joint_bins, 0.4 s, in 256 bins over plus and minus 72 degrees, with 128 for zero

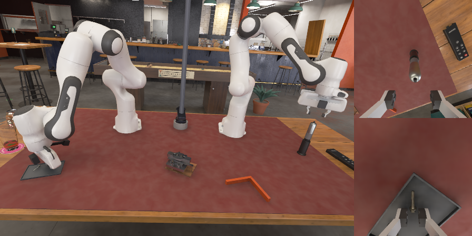R joints -2 32 -26 131 31 30 -198, 473 -621 21, -10 7 -99, 59 80 0, 17. L joints -52 -18 -6 150 -3 48 94, 273 708 257, -1 0 -100, 50 87 0, 55. Camera 1167 -93 597, -91 5 -41, 3 100 6

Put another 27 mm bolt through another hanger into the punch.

127 129 129 128 129 127 128 53 128 128 128 128 128 128 128 174
